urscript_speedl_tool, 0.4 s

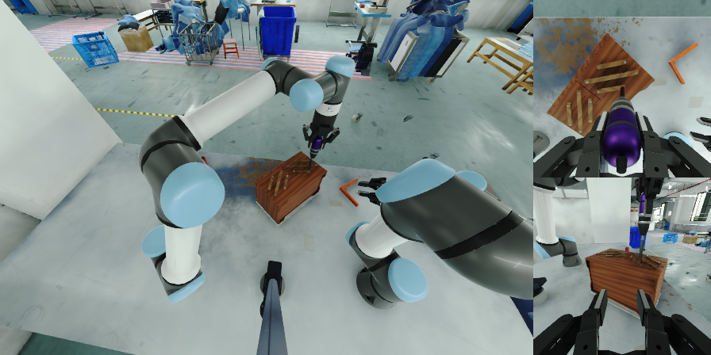R 396 603 398, -94 16 31, 32 0 95, 40. L 198 483 532, -1 100 -1, 99 1 -15, 35. Camera 856, 0 80 60, 100 0 0

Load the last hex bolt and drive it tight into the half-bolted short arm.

speedl(in_tool([0.000, 0.000, 0.000, 0.00, 0.00, 0.00]), a=5) # right
rq_move(136) # right
speedl(in_tool([0.002, 0.000, 0.005, 0.00, 0.00, 0.00]), a=5) # left
rq_move(178) # left
